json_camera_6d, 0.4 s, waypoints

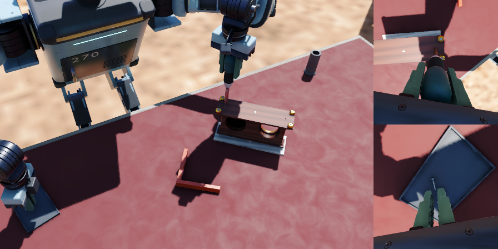R -437 222 1049, -1 67 74, -1 -74 67, 9. L 122 -153 1072, -1 68 73, -83 -41 37, 34. Base. Camera 1727, 0 -67 -74
{"right": {"position": [-0.437, 0.222, 1.049], "rotation": [-1.000, 0.000, -0.010, -0.006, -0.745, 0.667], "gripper": 0.009}, "left": {"position": [0.122, -0.153, 1.072], "rotation": [-0.552, 0.605, -0.574, -0.834, -0.413, 0.367], "gripper": 0.034}, "base": [0.000, 0.000, 0.000]}

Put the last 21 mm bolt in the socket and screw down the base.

{"right": {"position": [-0.437, 0.222, 1.049], "rotation": [-1.000, 0.004, -0.016, -0.014, -0.747, 0.665], "gripper": 0.009}, "left": {"position": [0.122, -0.148, 1.078], "rotation": [-0.555, 0.603, -0.573, -0.832, -0.415, 0.368], "gripper": 0.000}, "base": [0.000, 0.000, 0.000]}
